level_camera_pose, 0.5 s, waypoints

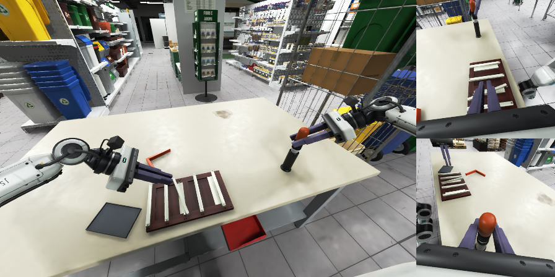R 361 364 453, -72 66 21, 28 0 96, 35. L -138 404 291, 72 67 18, 25 0 -97, 8. Base. Head -16 38. Camera 535, 0 61 79, 100 0 0
R590591363428566521528500596035 L466601323572567518525500403008 B500500500 E500500

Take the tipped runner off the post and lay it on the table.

R590591363427565521528500596070 L465601323572567518525500403009
